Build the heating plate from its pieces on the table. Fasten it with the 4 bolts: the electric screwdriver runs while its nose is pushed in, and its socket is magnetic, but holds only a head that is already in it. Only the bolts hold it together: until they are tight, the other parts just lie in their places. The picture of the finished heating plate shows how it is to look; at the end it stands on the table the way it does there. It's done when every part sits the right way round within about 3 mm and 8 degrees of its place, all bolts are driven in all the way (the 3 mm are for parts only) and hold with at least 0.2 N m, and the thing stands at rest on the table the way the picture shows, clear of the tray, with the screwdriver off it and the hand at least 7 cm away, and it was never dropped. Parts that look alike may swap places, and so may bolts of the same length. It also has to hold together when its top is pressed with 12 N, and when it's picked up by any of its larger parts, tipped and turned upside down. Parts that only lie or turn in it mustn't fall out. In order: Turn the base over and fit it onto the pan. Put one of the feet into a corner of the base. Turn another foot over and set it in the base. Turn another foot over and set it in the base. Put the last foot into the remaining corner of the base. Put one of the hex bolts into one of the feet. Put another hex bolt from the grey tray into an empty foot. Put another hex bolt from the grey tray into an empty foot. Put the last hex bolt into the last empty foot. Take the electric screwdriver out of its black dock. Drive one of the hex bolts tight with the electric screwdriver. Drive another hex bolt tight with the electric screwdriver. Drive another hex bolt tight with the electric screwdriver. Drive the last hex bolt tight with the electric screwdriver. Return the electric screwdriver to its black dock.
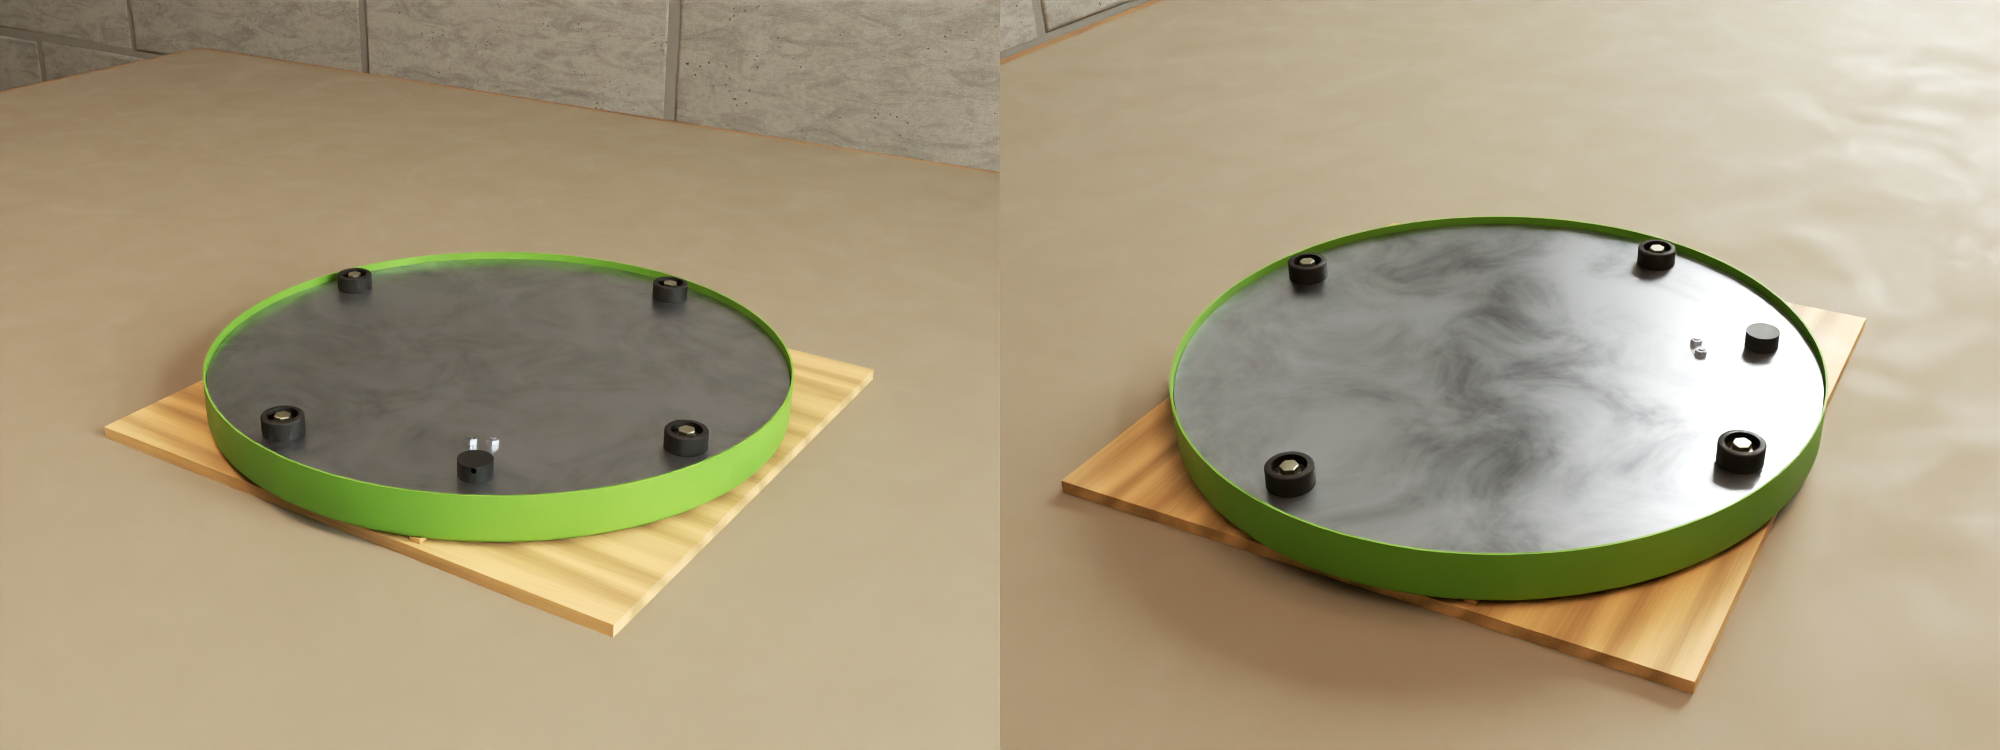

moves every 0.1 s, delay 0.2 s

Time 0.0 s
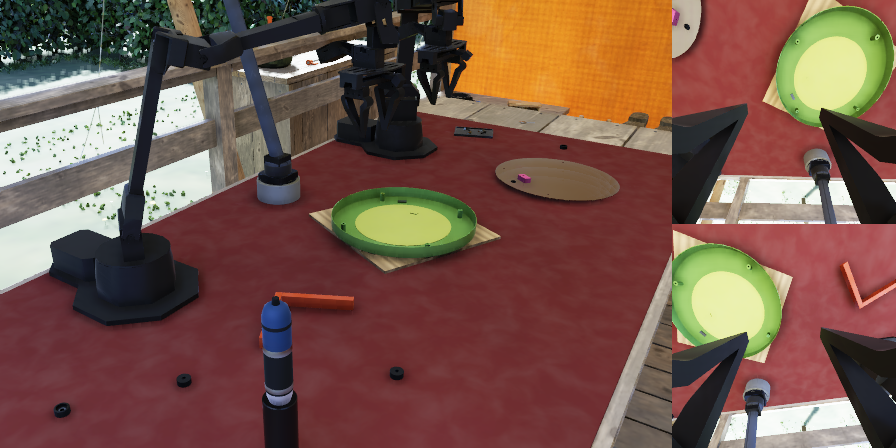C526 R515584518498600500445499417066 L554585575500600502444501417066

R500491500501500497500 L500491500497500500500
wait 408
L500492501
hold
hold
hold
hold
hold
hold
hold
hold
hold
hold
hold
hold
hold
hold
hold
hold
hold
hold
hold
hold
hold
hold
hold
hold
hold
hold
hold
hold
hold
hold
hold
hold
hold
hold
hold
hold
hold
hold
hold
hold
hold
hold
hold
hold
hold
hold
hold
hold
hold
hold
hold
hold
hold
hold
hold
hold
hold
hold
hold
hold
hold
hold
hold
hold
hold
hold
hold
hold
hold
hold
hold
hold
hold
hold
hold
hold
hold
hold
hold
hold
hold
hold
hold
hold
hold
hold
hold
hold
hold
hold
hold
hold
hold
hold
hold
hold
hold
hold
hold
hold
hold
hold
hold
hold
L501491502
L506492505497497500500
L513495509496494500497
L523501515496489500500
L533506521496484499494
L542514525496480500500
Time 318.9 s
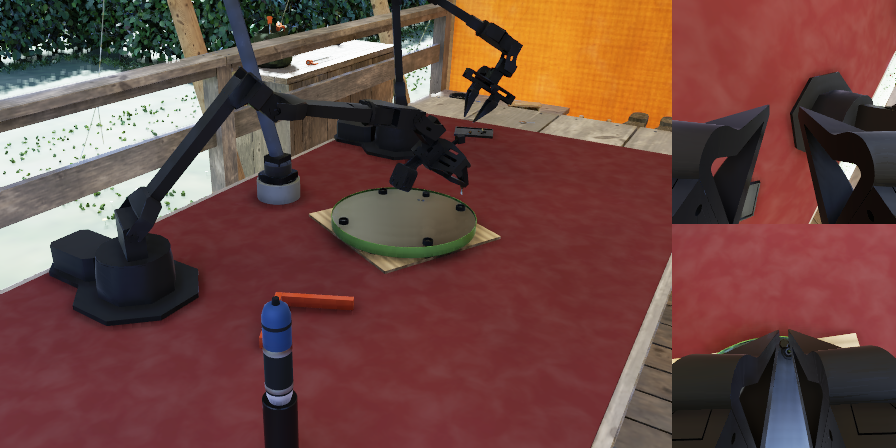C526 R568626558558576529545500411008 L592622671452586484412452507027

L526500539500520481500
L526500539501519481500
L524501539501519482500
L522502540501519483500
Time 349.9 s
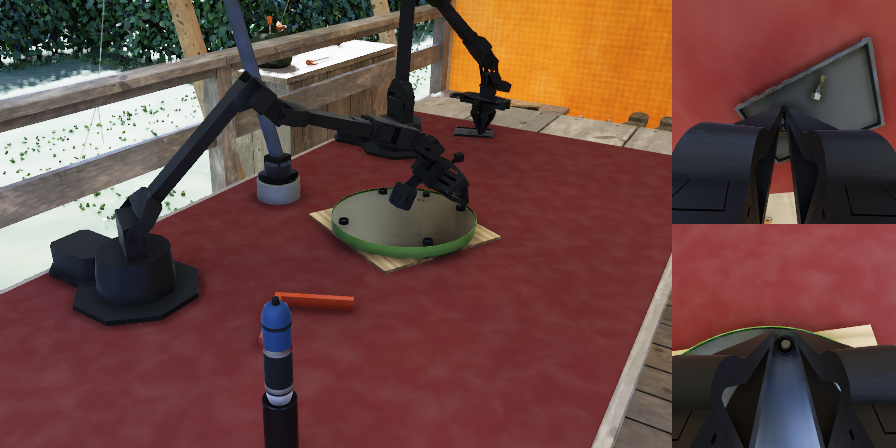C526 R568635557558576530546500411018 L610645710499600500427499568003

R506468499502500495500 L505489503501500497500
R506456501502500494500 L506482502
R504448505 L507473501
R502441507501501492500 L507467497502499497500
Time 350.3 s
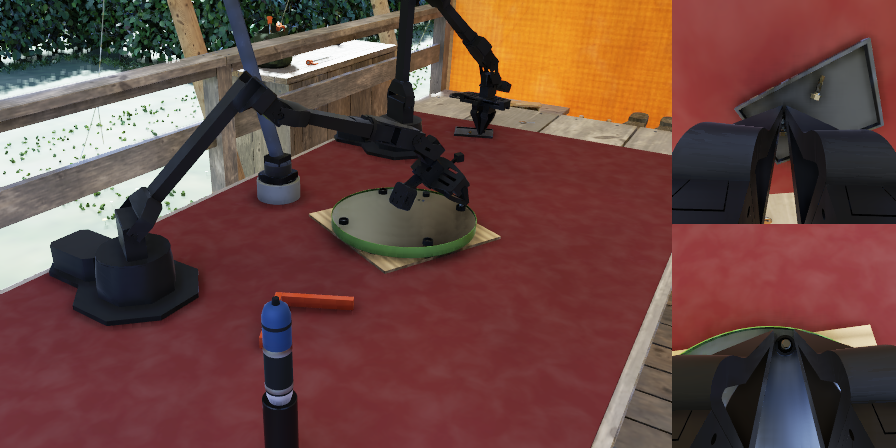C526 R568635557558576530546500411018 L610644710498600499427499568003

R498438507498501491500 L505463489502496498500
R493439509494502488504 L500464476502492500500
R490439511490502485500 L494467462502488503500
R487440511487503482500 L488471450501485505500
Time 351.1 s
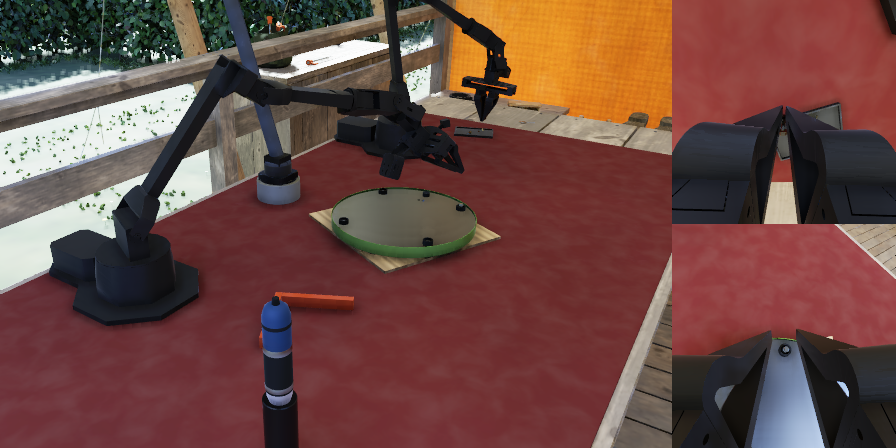C526 R563616560572569510537475411022 L605629691490599500413491548003

R486438506483504479500 L486472434500480506500
R487436506483504479504 L487472434500480506500
R487432506484505478500 L486473433499481507500
R488435507484505478500 L485474433499481507500
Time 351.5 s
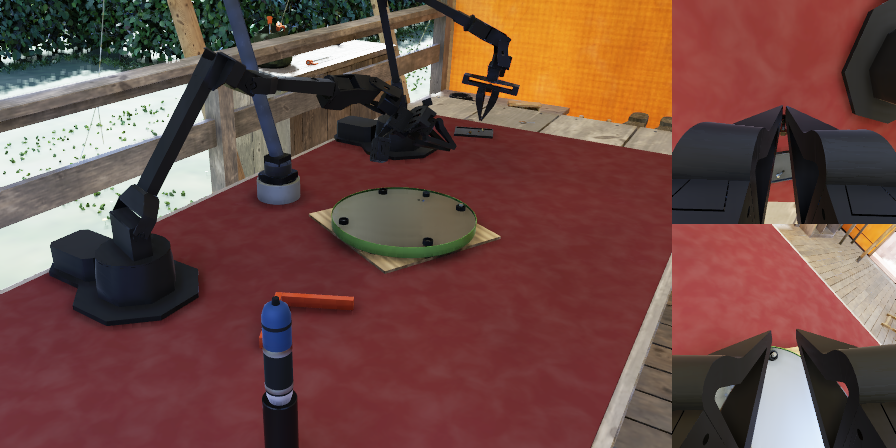C526 R559606562583555494526451417024 L599623671480598497405482526003

R488442508484505479500 L484474433499481507500
R489446508484505479500 L483475433499480508500
R489449507484505480500 L483476433499480508500
R492454505485505481500 L483475433498480508500
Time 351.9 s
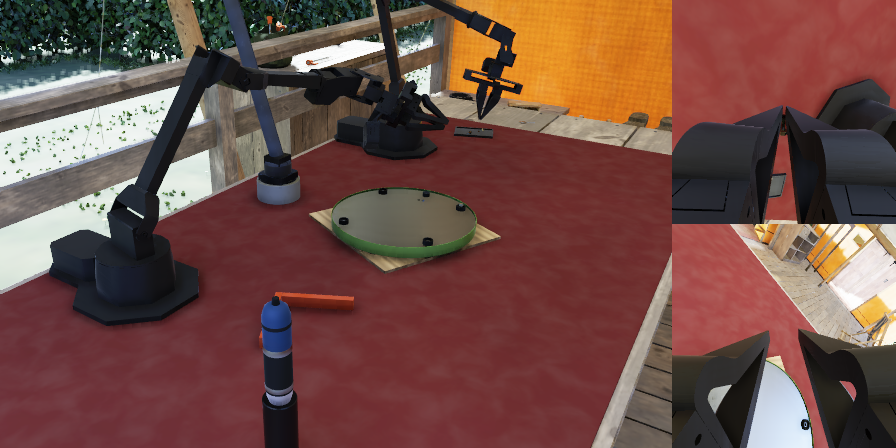C526 R555594564591537480511432428026 L593616651472596492404472503003

R497460502487504484503 L484474432498480508500
R504467496490504486500 L483474432498480508500
R513475488494503490495 L483474432498480508500
R518482483497503492500 L482474431498481508500
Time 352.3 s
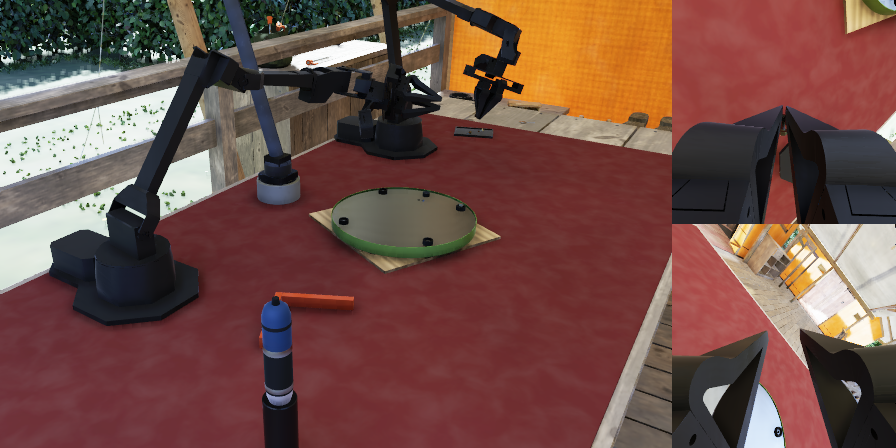C526 R553585564594518471497420440029 L587610631466593485409463480003

R520487481 L482473431498481508500
R518488483 L482473431498480508500
R512488489 L482473431497480508500
R507486495 L482473431497480508500
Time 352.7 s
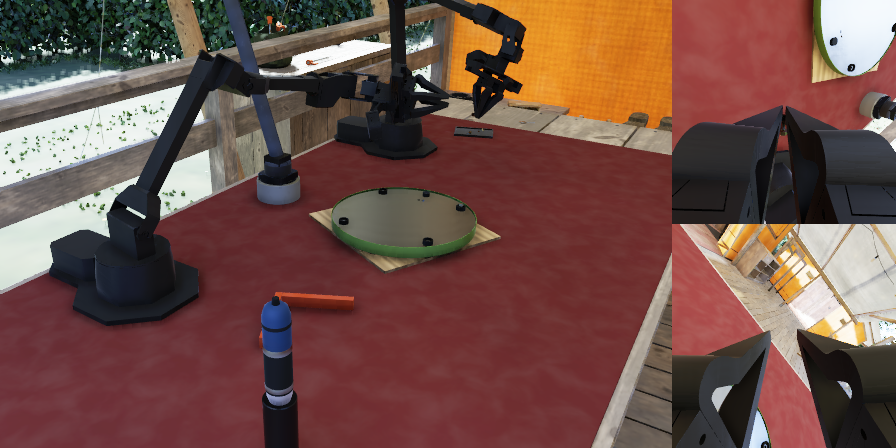C526 R558585560594513468492418443024 L581604611461589478420455460003

L482472432497480508500
L481471432497480508500
L480471431497480508500
L480471431497480508500
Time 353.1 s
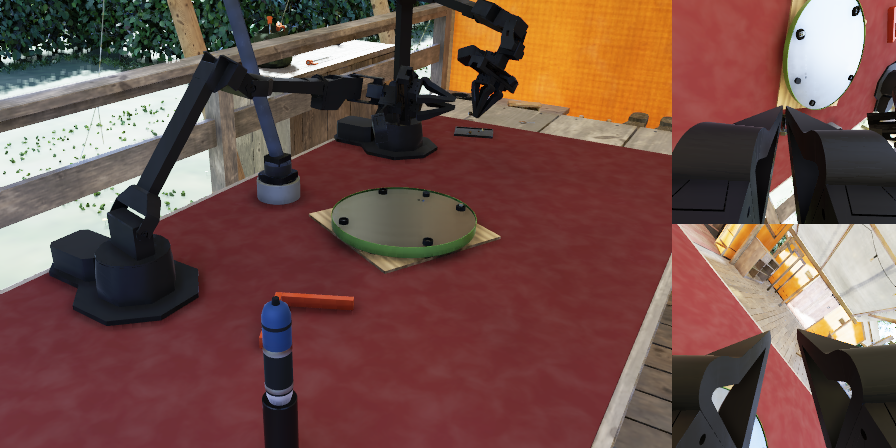C526 R560585559594513468492418443024 L576597591459585469437448442003

L480470432497480508500
L480470435497481508500
L482471440497482507500
L484474449496485506500
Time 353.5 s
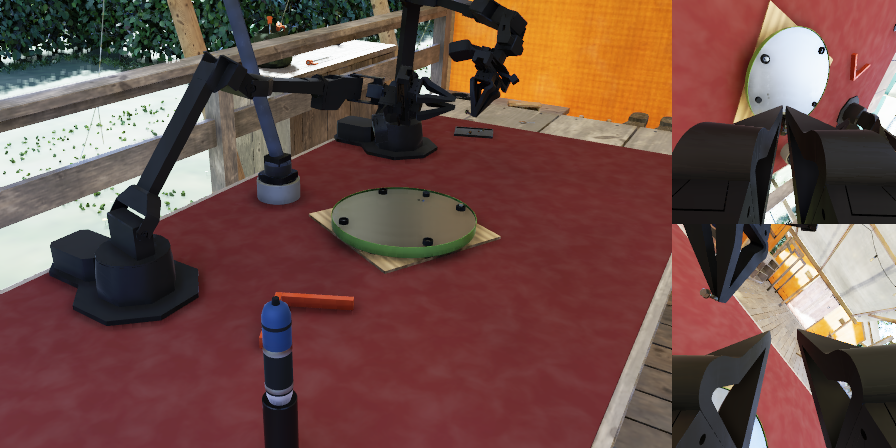C526 R560585559594513468492418443024 L570591571459582460458444429003

L488478461496489504500
L492482474496493502500
L496485484
hold
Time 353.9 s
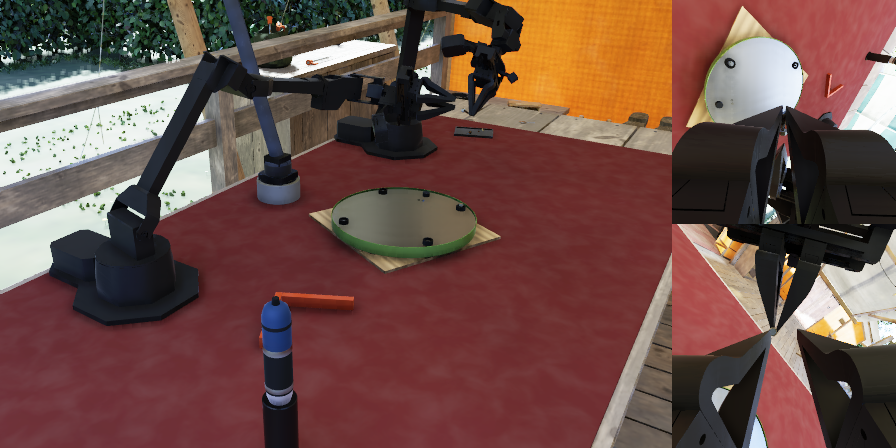C526 R560585559594513468492418443024 L566587558461579453472441424003

hold
hold
hold
hold
hold
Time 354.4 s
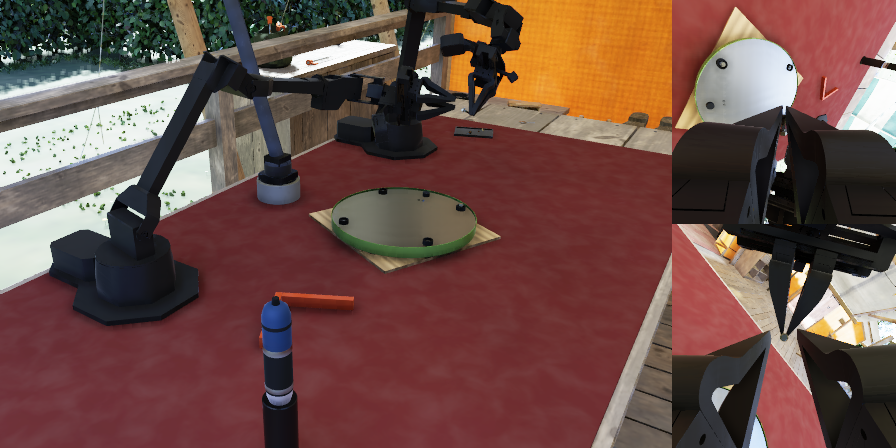C526 R560585559594513468492418443024 L566586556461579453473441424003

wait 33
R502486498
R504486497
R507487495
R510488492
R512488491
R512488490
R510487492
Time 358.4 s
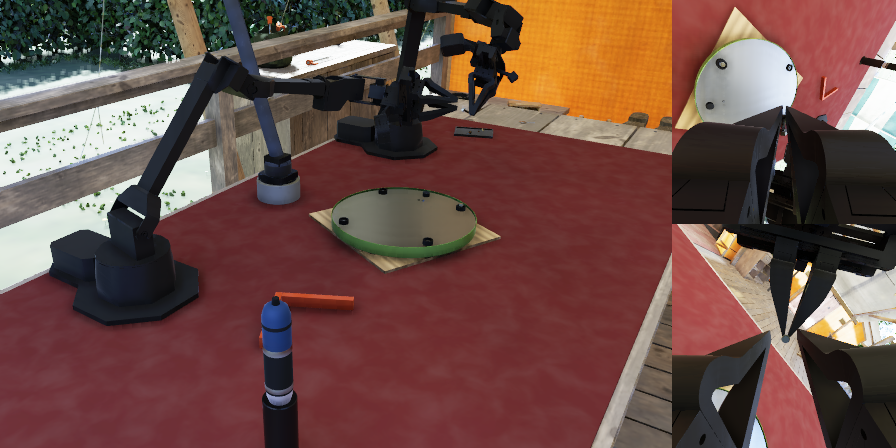C526 R562586558594513468492418443024 L566586556461579452473441424003

R507487494
hold
R503485498
hold
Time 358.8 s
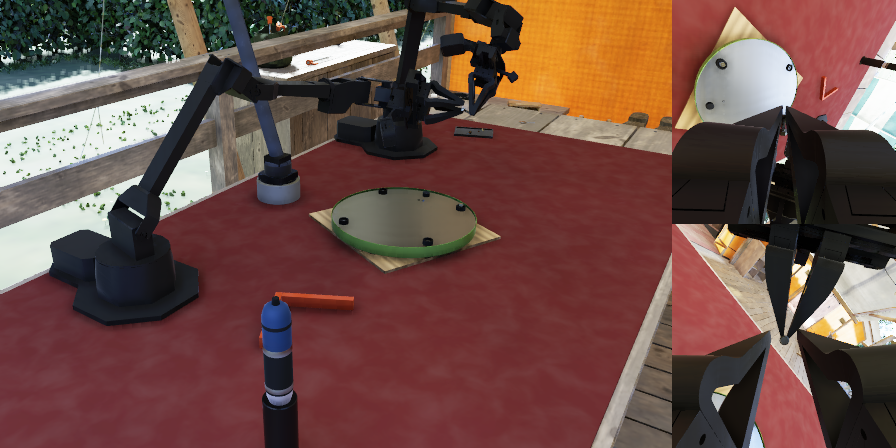C526 R564586556594513468492418443024 L566586556461579452473441424003

hold
hold
hold
hold
hold
hold
hold
R501485499
hold
R500485500
hold
R499486501
hold
R499486502
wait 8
R499485502
hold
R500485500
R501485499
R502485498
R503485497
hold
R503485495
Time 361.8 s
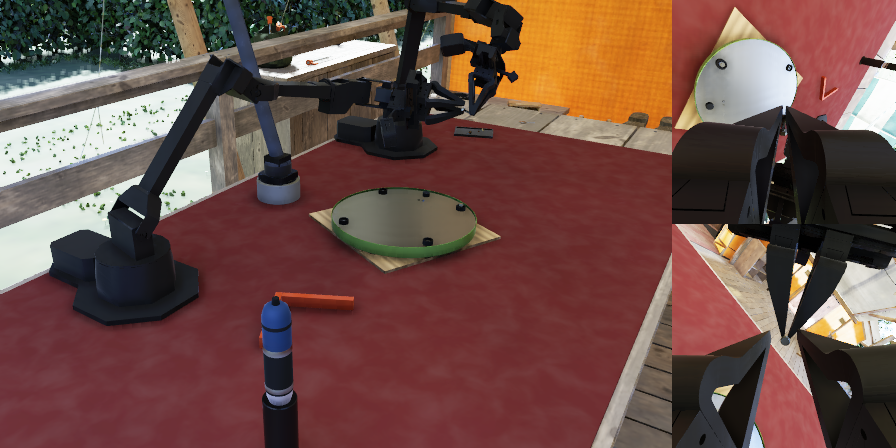C526 R564587557594513468492418443024 L566586556461579452473441424003

hold
hold
hold
R501485497
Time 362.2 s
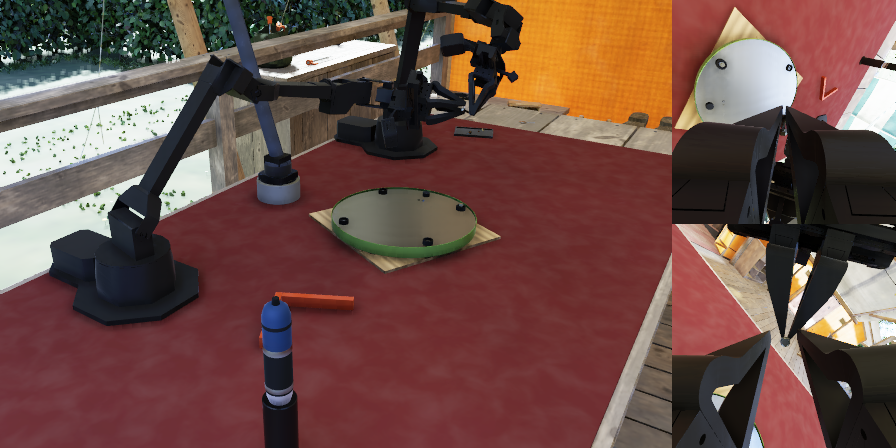C526 R564587556594513468492418443024 L566586556461579452473441424003

hold
hold
R501485497501500497476
hold
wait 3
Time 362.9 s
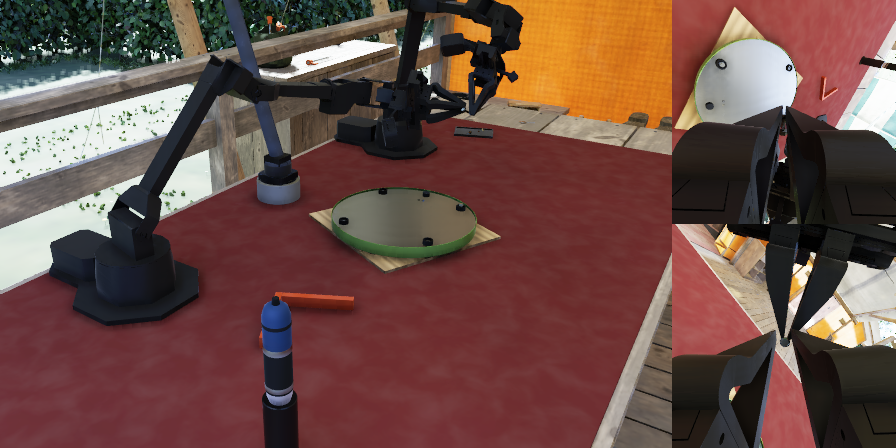C526 R564586556594513468492418443009 L566586556461579452473441424003

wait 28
R500486497502500498514
R500486497502500498506
hold
R500485497
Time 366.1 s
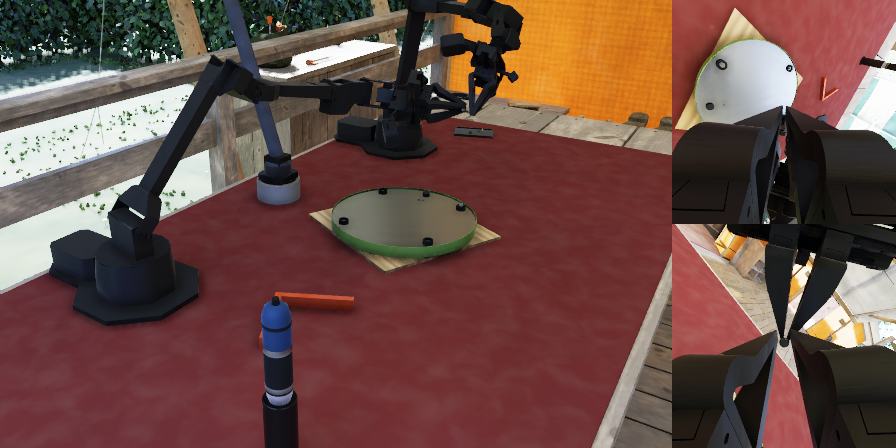C526 R565587556594513469492418443015 L566587556461579452473441424003

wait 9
R500484497
R499483498
R498482499
R497481500
R496480501
R495479502
R495478503
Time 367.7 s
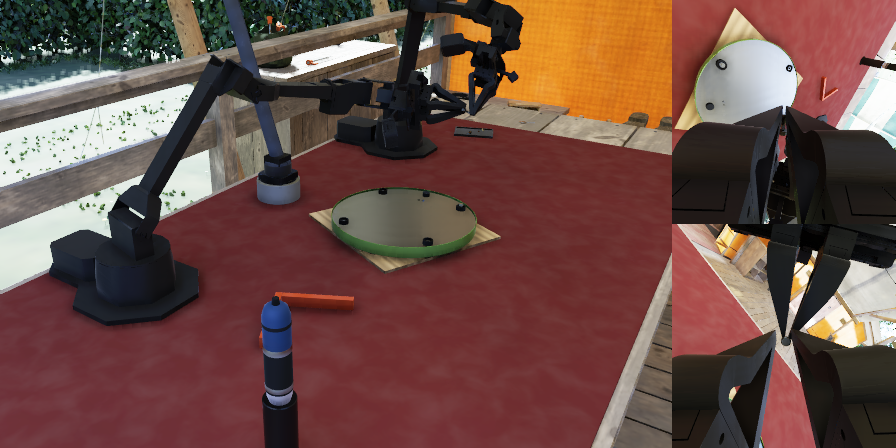C526 R564587556594513468492418443014 L566586556461579452473441424003

hold
R496478503
R497478502502500496486
hold
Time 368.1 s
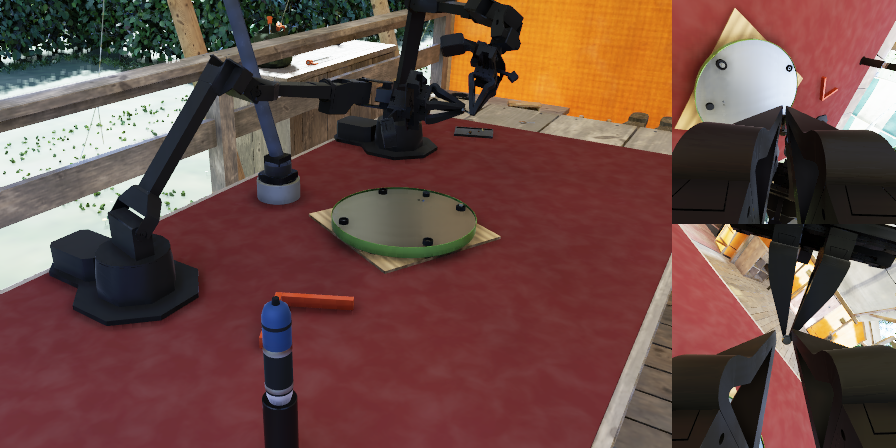C526 R564587556594514468493418443014 L566586556461579452473441424003

hold
hold
hold
hold
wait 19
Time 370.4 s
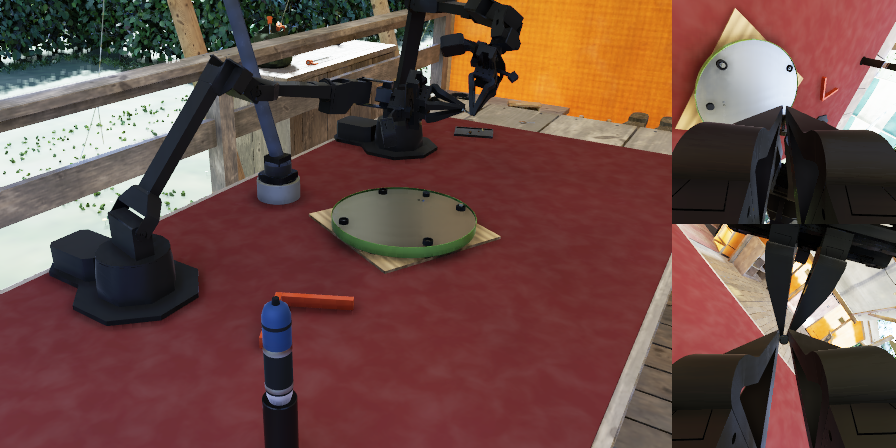C526 R564587556594513467492418443008 L566586556461579452472441424003

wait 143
L498490499498500500514
L498490499498500500511
hold
hold
R497479502 L499489498
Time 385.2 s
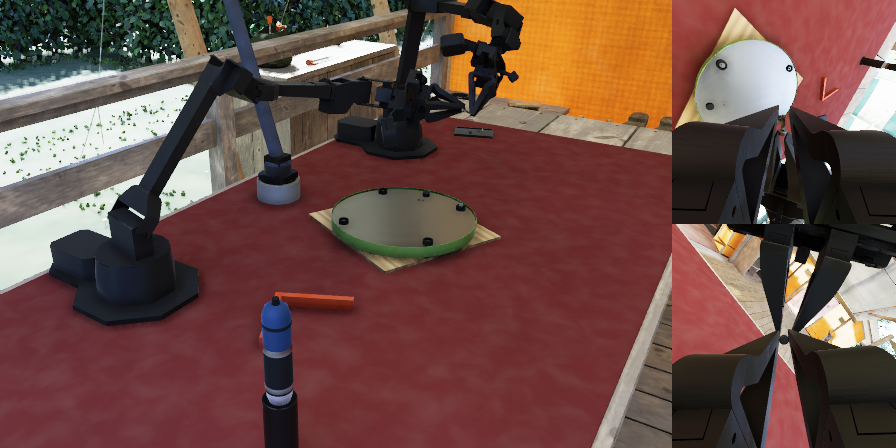C526 R564586556594513467492418443008 L566586556461579453473441424014

R496476502 L501483500496499499500
R494472503502499496500 L504476503
R491472504502499497500 L508470506495498498500
R487474506502498498500 L512465511
R484475508503496500500 L518465516497495499500
R481477510503494503500 L524470520499492499504
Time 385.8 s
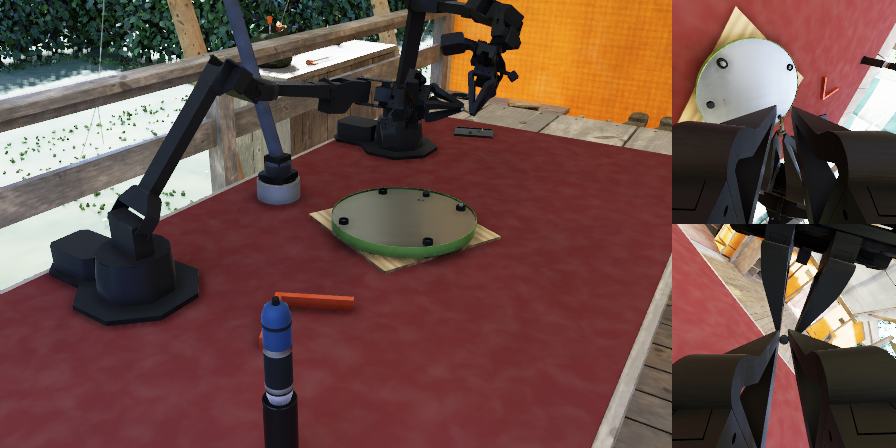C526 R563586557594514468493418444008 L566585557461579453473441424014

R481480511503491506500 L531478523501487500500
R480484511504489510500 L537484525502483501500
R481488509504488512500 L541490527503480502500
R482490506505487514500 L542495529504478503500
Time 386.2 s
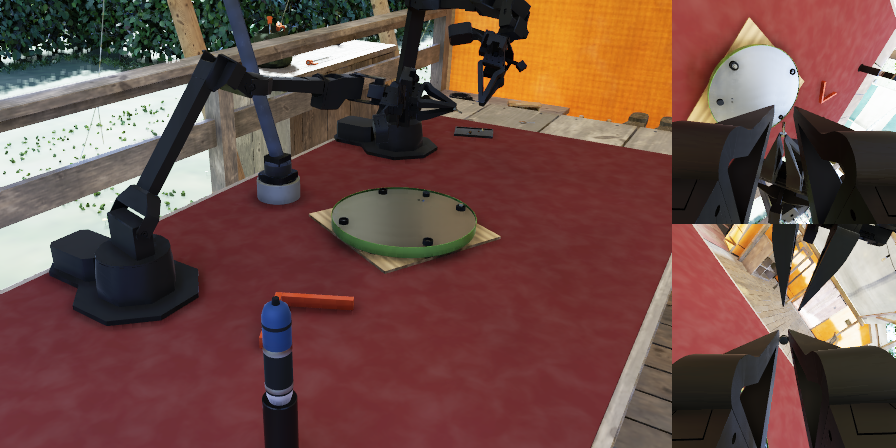C526 R559587560594521473502417444008 L574581562464580452480443420018

R483492505505486515500 L542497530504477503500
R483492505506486516500 L541497531504476503503
R484492504506486516500 L540498531504476502500
R484491505506486515500 L540498532504476502497
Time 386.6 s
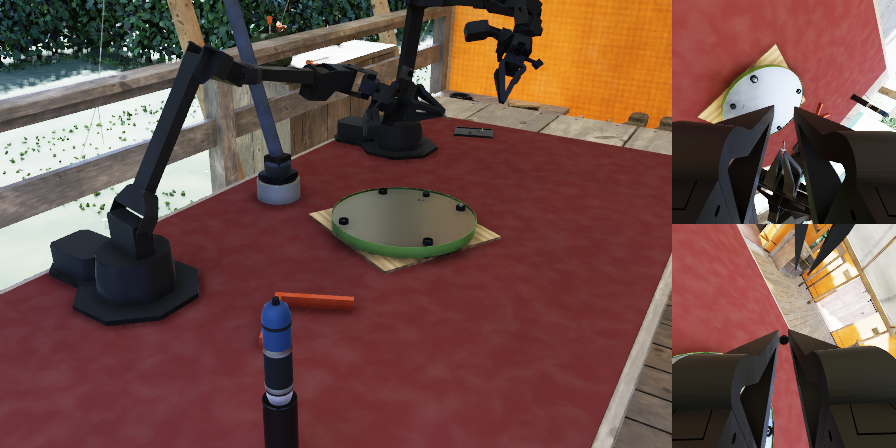C526 R553592564591539487526421445008 L587584570472582451502449414018

R484489508507486514500 L539498533504477502500
R484486510508486514500 L538498535504477503500
R484486510508486514500 L536498537504476503500
R484486509507486515500 L535498537503476503500
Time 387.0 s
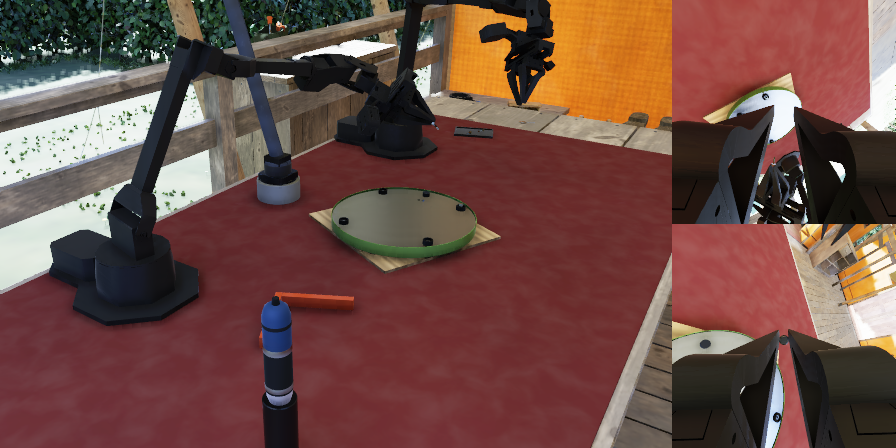C526 R549596566582557502550430450008 L599587579480585452526457414017

R486489510507486515500 L533498538503476503500
R487493511506487516500 L531499539503476503504
R487497511506487516500 L529500540503476502500
R487503511505487517500 L528500540503476502500
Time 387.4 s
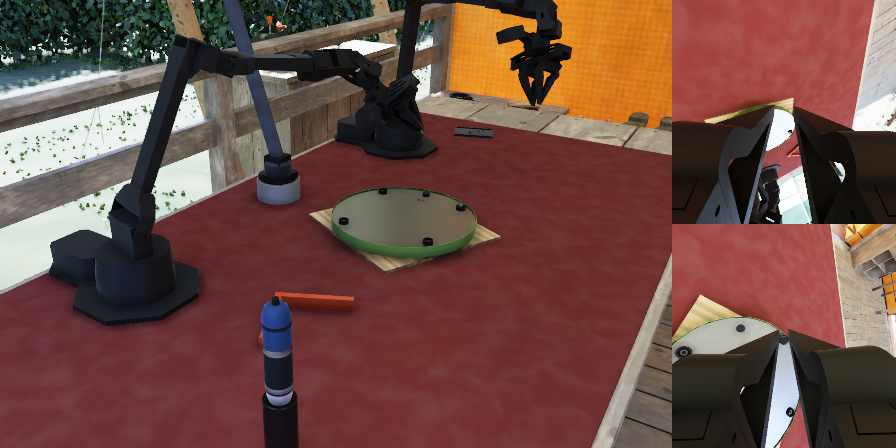C526 R543601570567573516571443458008 L610591590487588453550465421017

R487508511505487518500 L526500540503476502500
R487506511505486518500 L525500541503476503500
R487503511505486517500 L524500542503476503500
R487502511504486517500 L523500543503476502500
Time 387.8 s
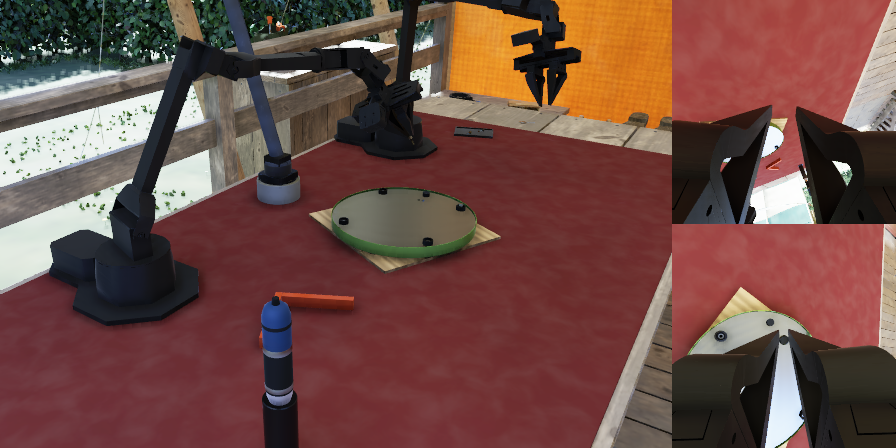C526 R538605573547584527587461469008 L619594602495590456571472435021

R487503511504486517500 L521501544503475502500
R488504512504486516500 L519501544503475502500
R489506511504488515500 L517501544502476502500
R490508510504490513500 L516501544502476502500
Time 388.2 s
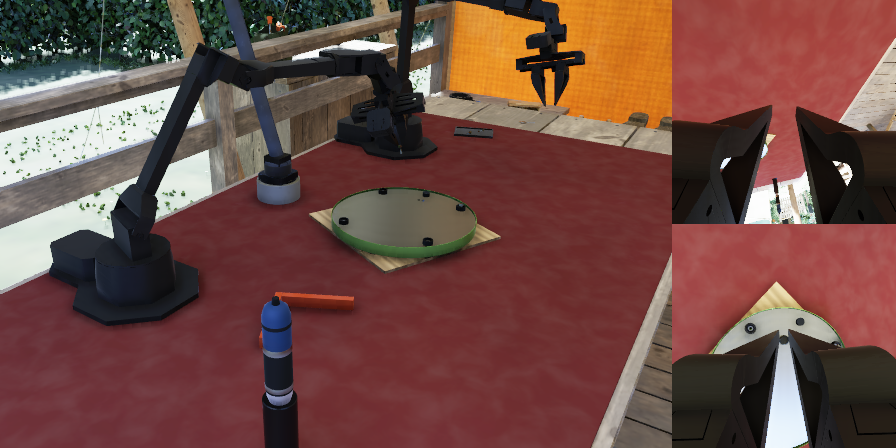C526 R533610576524591534597481484008 L626598615500592461587480454021

R491512509503492510500 L514501545502476502500
R491515509503494506500 L513501545503475502504
R493516509502496503500 L511502545503475502500
R494516509 L510502544503476502500
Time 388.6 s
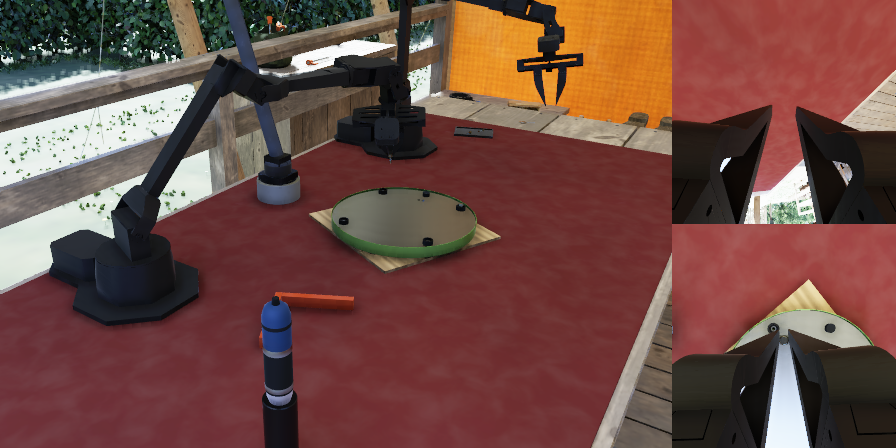C526 R529617579505593538600497494008 L631601629505594465597486478022

R495514508 L508502544502476502500
R496509507 L507502545502476502500
R497502506 L506502545502475502500
R499498505 L504503545502475502503
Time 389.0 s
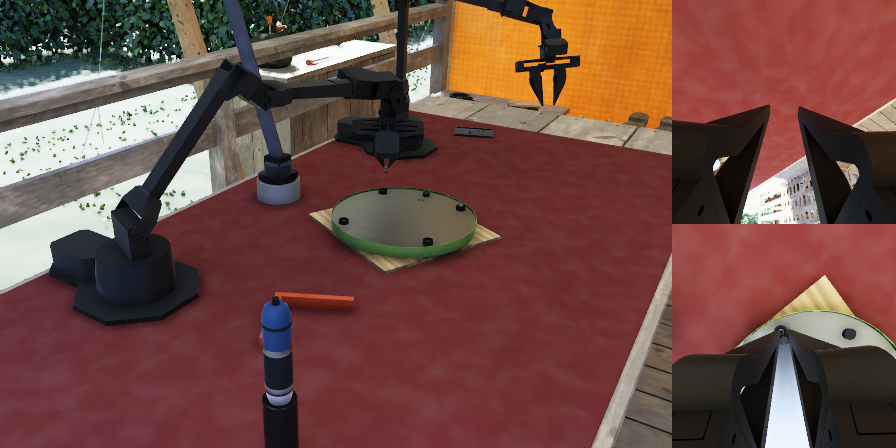C526 R527624580502592538600499496008 L633605642508595471600492503025

L502503545502475502500
R499494504501499499500 L500503544502476502500
L499503544503476502497
L497504544503476502500
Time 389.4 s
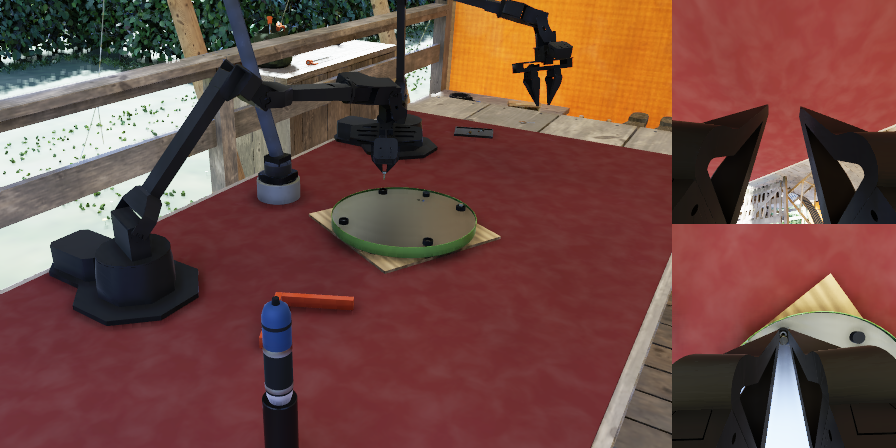C526 R527626581502592538600500496008 L635609656510597476595497530028

L495504543503475502500
L494505543502475502500
L493505543502475502500
L492505542503476502500
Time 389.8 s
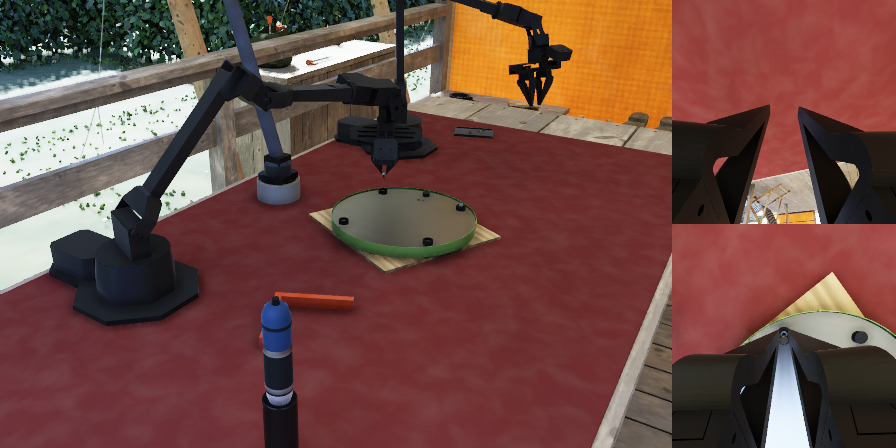C526 R527626581501593538600500497008 L633612669511598482584501554025

L490505541503476502500
L488505540503476501500
L486505539503475501500
L485505539503475501500
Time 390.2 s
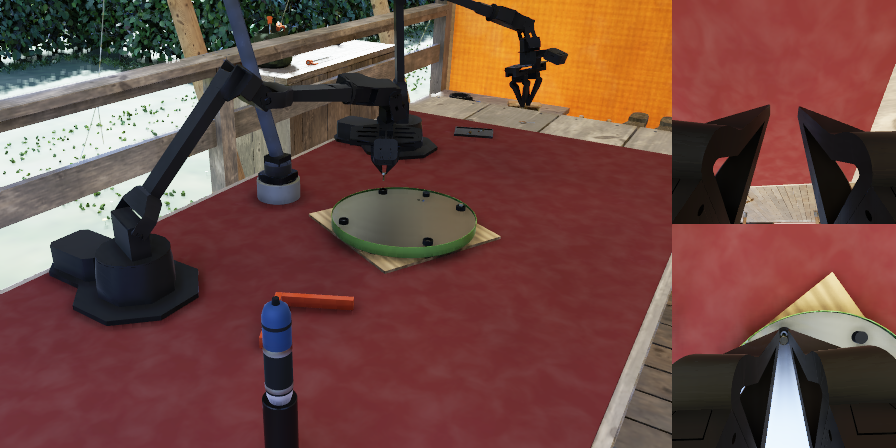C526 R527626581501593538600500497008 L631616681509599488567503574025

L483506538503475502500
L482506537503476502500
L481506537503476502500
L480506536503476502500
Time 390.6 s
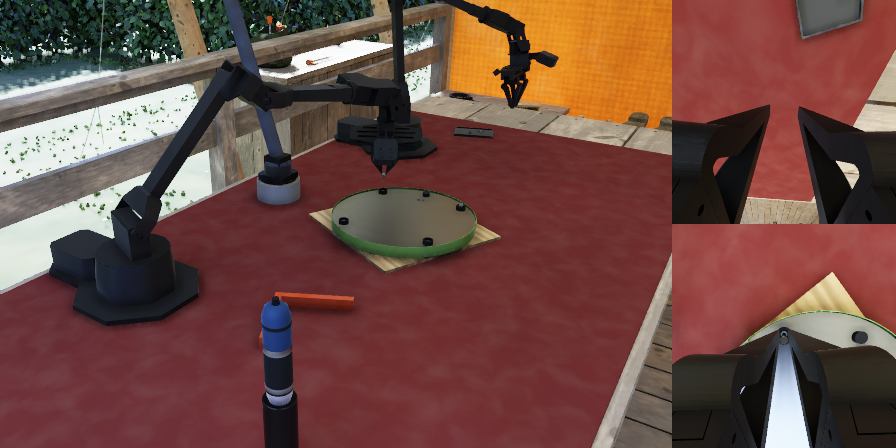C526 R527626581501593538600500497008 L625620693508599493545503589025

L479506535503476502500
L478507533503476503500
L478509531503476503500
L478511529503478503500
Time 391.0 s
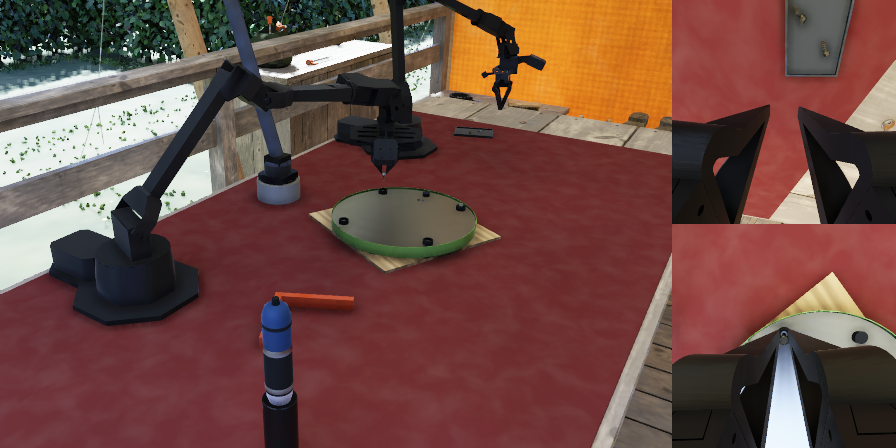C526 R527626581501593538600500497008 L619624704504600497520502598025

L480515525502481502500
L483520521501485502500
L488524516
L492525511501495501500
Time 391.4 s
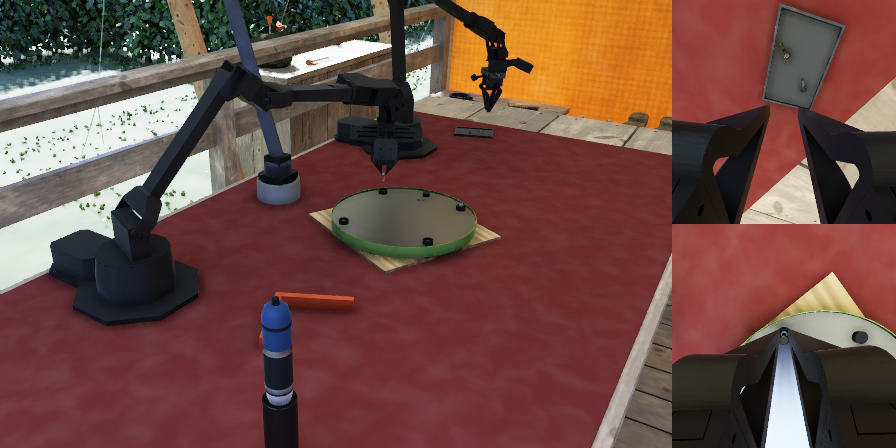C526 R527626581501593538600500497008 L612628712501600500497500600025

L496522508
L498518505
L499512504
L499508504
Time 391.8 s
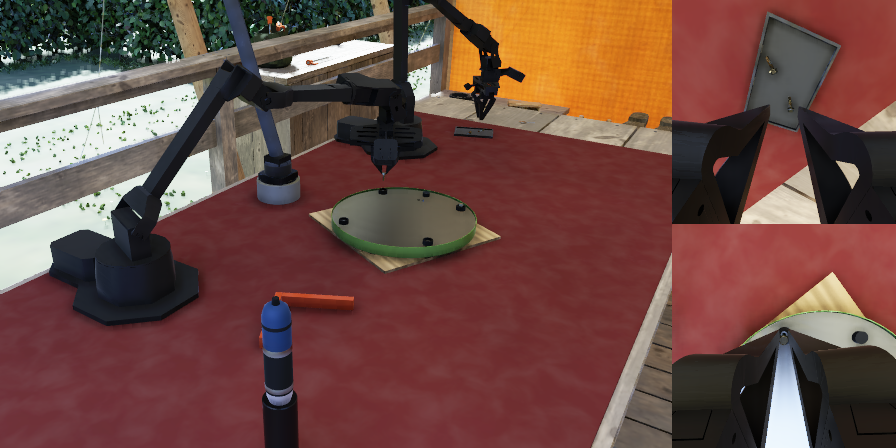C526 R527626581501593538600500497008 L610636715499600500492500600025

hold
hold
hold
hold
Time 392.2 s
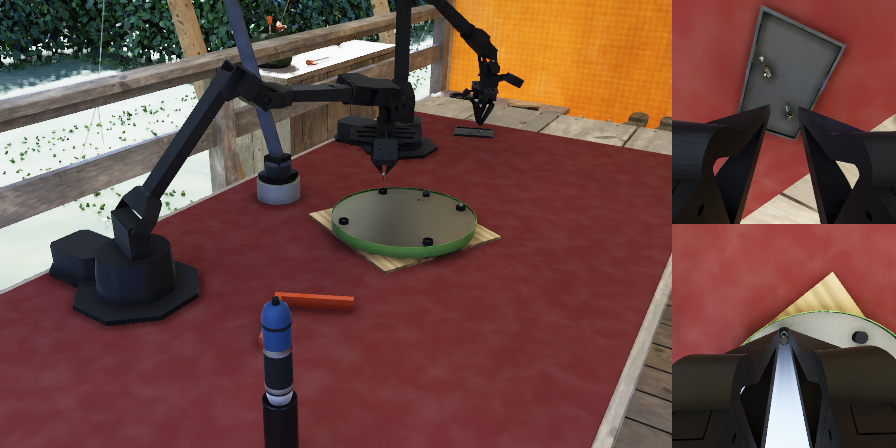C526 R527626581501593538600500497008 L610639716499600500491500600025

hold
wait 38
L501498502500500499494
R501491503 L501499502
R501493503 L501501502
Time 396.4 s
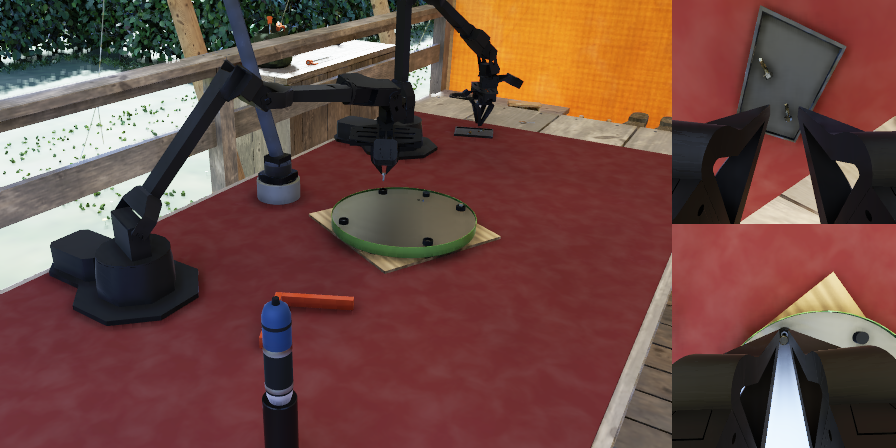C526 R527627581501593538600500497008 L609639716499600500491500600023

R500496503 L500504502
R500500504 L500507502
R500503503 L499509503
R500503504 L499510503
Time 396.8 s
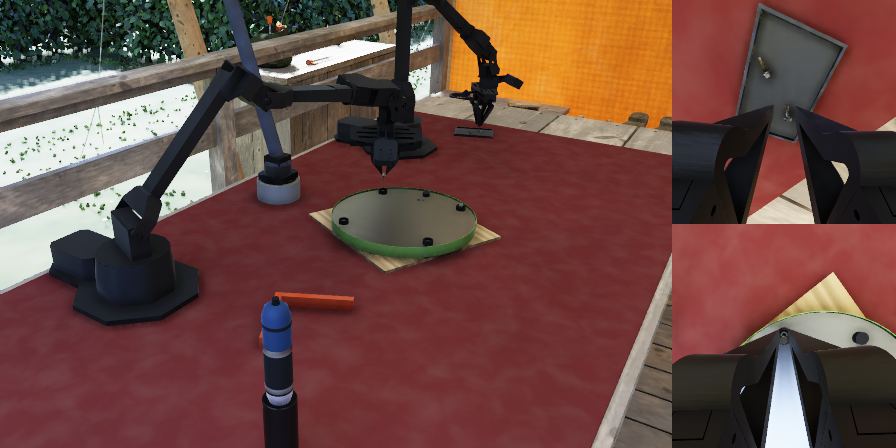C526 R527627581501593538600500497008 L609640716499600500491500600019

R499502503 L499509503
R499499503 L500508503
L500506503
R500494504 L500504503
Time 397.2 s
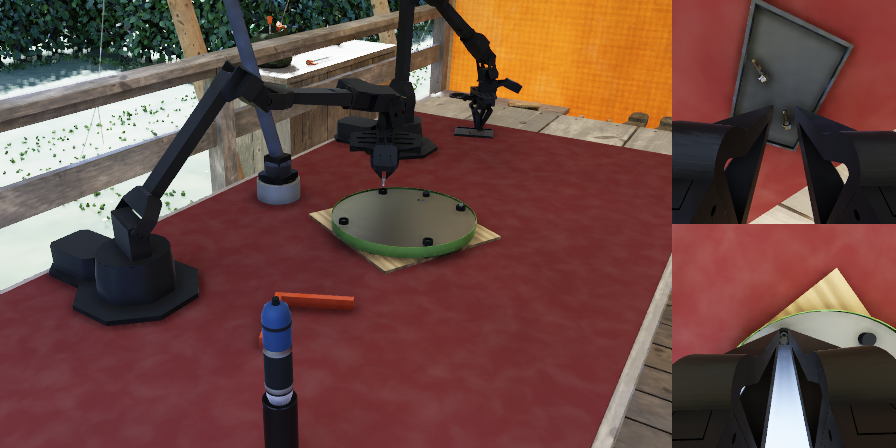C526 R527630581501593538600500497008 L609644716499600500491500600019

L500502502
hold
hold
L500500501500499500480
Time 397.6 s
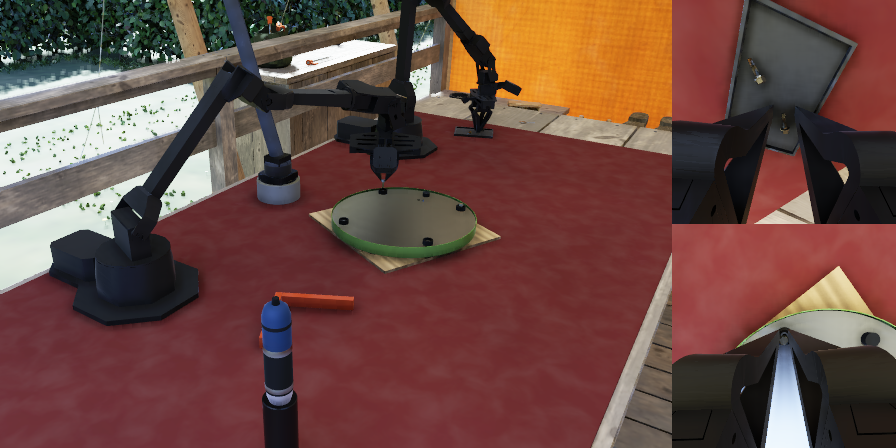C526 R526631581501593538600500497008 L609645717499600500491500600019

hold
hold
hold
hold
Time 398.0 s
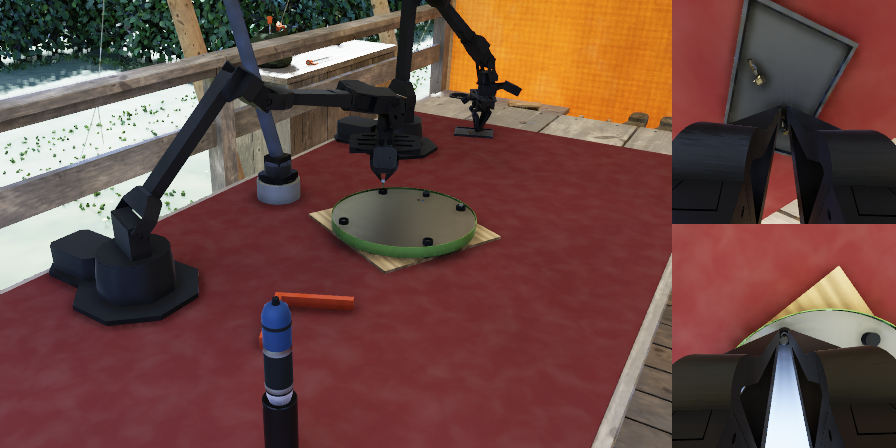C526 R526631581501593538600500497008 L609645717499600500491500600003

hold
hold
hold
hold
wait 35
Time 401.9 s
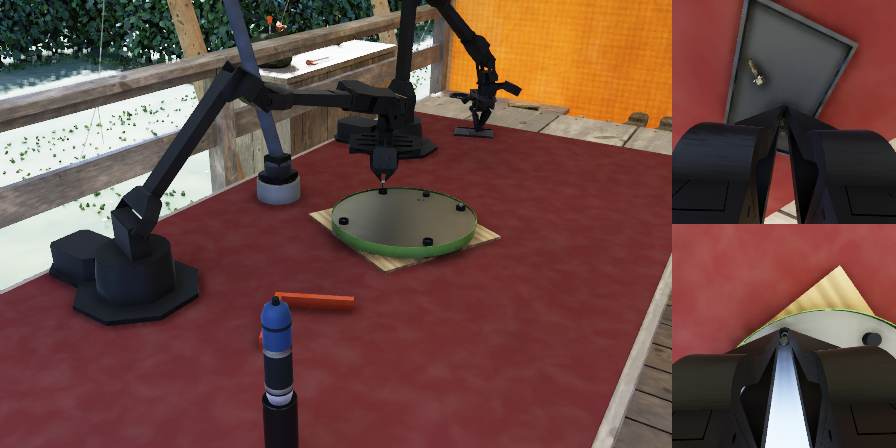C526 R526631581501593538600500497008 L609645717499600500491500600003

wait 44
R501491504
R501492504
R501493504
R501494505
R501495505
R501496504
R502496504
R502495503
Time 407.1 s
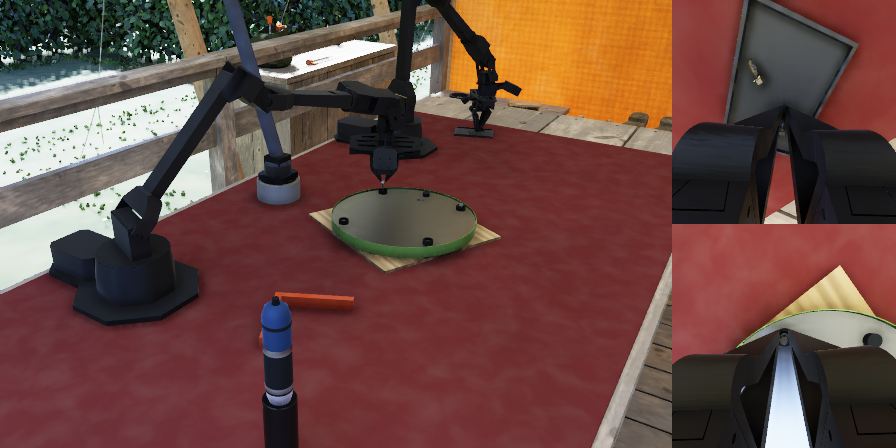C526 R527632581501593538600500497008 L609645717499600500491500600003

R503495502
R504494502
R504494501
hold
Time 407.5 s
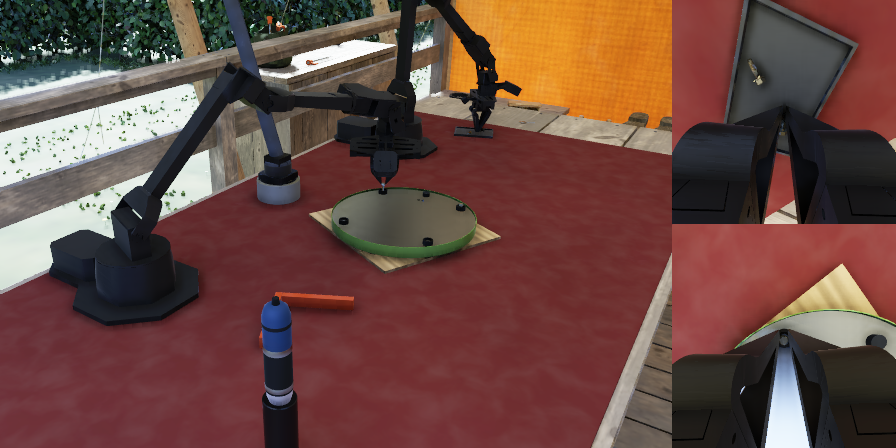C526 R527633581501593538600500497008 L609645717499600500491500600003

R505491501
hold
hold
hold
